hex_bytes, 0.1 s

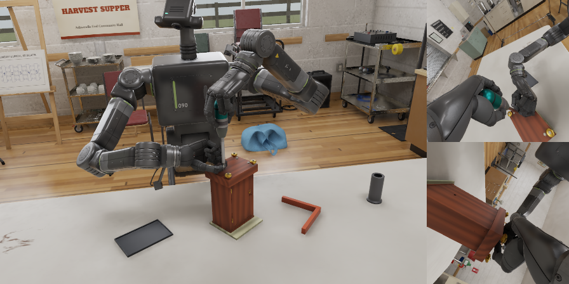R 13 447 844, 87 19 -45, 46 0 89, 0, tips 17 40 106, 19 53 108, 7 44 66, -10 42 59, -22 41 54. L 6 306 851, -4 100 -2, 83 4 56, 27, tips 15 -27 124, 23 -68 125, 6 -70 125, -10 -43 56, -21 -42 51. Base. Camera 654, -2 40 92, 100 5 0

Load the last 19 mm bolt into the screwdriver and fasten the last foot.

800800800800800800FFF8008008008008008008008008008008008008008008007F97FB7D6800800800DF4800800800800800800800800800800800800800800800800800800
